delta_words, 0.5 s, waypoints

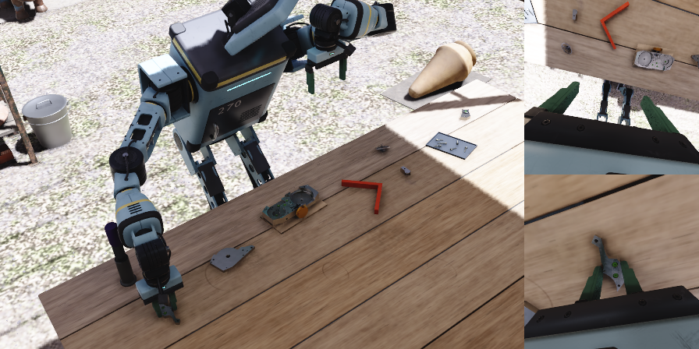R -366 1275 1059, -1 100 0, -86 -1 -51, 33. L 121 928 1608, 0 100 0, -82 0 -57, 110. Base. Camera 1288, -5 62 78, 100 8 0

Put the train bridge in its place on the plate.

R right 15 up 52 away 16 ccw 1 close 33 L right 1 away 1 B500500500
